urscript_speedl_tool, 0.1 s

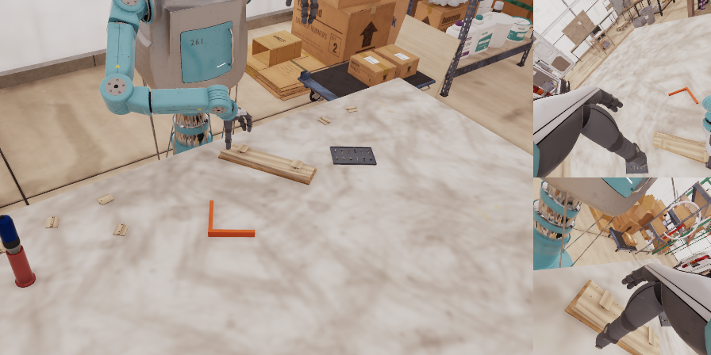R -37 974 1374, 12 99 -3, 46 -2 89, 96, tips 15 -11 123, 21 104 125, 4 104 125. L 116 537 1365, -8 100 2, -42 -5 91, 93, tips 15 6 125, 21 -102 125, 4 -103 126. Base. Camera 1060, 4 64 77, 100 -6 0

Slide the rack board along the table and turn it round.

speedl(in_tool([0.016, -0.075, -0.026, -0.06, -0.57, 0.78]), a=5) # right
rq_move(0) # right
set_thumb([0.000, 0.000, 0.000]) # right
set_index([0.000, 0.000, 0.000]) # right
set_middle([0.000, 0.000, 0.000]) # right
speedl(in_tool([-0.029, -0.050, 0.204, -0.20, 0.32, 0.93]), a=5) # left
rq_move(0) # left
set_thumb([0.000, 0.000, 0.000]) # left
set_index([0.000, 0.000, 0.000]) # left
set_middle([0.000, 0.000, 0.000]) # left
set_base([0.000, 0.000, 0.00])
